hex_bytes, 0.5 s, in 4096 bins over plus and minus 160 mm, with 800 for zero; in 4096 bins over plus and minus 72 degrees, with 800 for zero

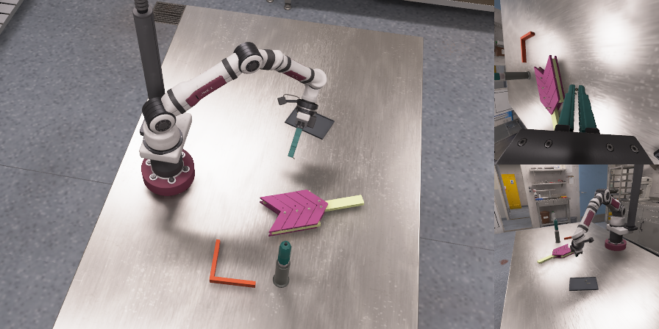R 159 1444 1126, -28 75 -60, 14 65 74, 6. Camera 1514, 1 80 60, 100 -1 0

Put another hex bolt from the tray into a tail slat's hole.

79952BA4A8F488F4E0FF5
